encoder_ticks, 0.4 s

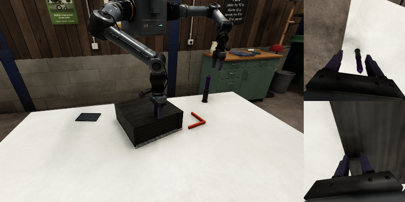R joints 74 46 -110 89 -57 -11 53, 458 -301 141, 1 0 -100, -98 20 -1, 34. L joints 97 64 -120 109 -67 -4 18, 413 370 268, 0 -1 -100, 91 -42 0, 68. Torso joints 578. Base. Camera 958 -766 581, -68 57 -46, 65 76 -2
2888,2572,797,3062,1394,1918,2651,34,3152,2778,687,3292,1289,1998,2257,68,578,0,0,2048

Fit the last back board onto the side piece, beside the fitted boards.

2888,2572,796,3062,1394,1918,2645,0,3152,2778,687,3292,1289,1998,2257,68,578,0,0,2048
